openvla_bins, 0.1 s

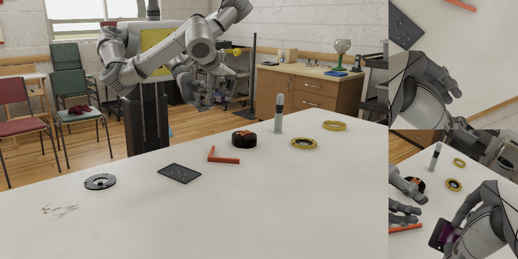R 79 -97 1039, -6 86 50, 81 -25 54, 14, tips 16 30 122, 19 72 124, 7 49 68, -11 47 61. L 58 -110 1115, 68 30 -66, 6 -93 -36, 28, tips 15 -29 134, 26 -73 135, 6 -73 135, -11 -43 71. Base. Camera 583, -2 -94 -35

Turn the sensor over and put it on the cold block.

128 128 128 128 128 128 0 128 128 128 128 128 128 128 128 128 128 128 128 141 130 138 131 102 130 69 128 128 128 128 128 128 128 128 128 128 128 128 128 128 128
